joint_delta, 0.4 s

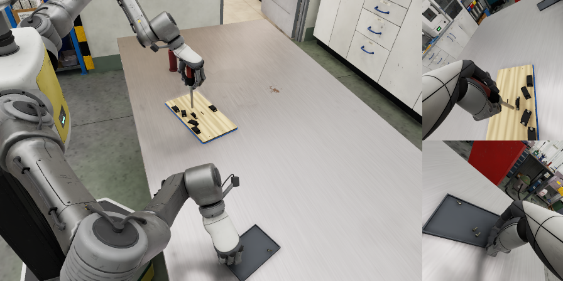R joints 56 83 -88 128 47 -91 152, 497 -473 6, 4 1 -100, 12 -99 -1, 0, tips 19 44 122, 20 55 123, 7 48 70, -11 46 62. L joints 97 73 -106 133 56 -39 57, 566 158 152, -1 5 -100, -76 64 4, 19, tips 15 -31 134, 26 -66 135, 6 -66 135, -11 -47 60. Torso joints 621. Base. Camera 327 -848 794, 22 70 -67, 95 -30 0

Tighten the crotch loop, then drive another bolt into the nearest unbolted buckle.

R499499499498499501500501t498504498i500497499m500500500r500499500 L499493503498498496507485t499468488i497515494m500511495r500500500
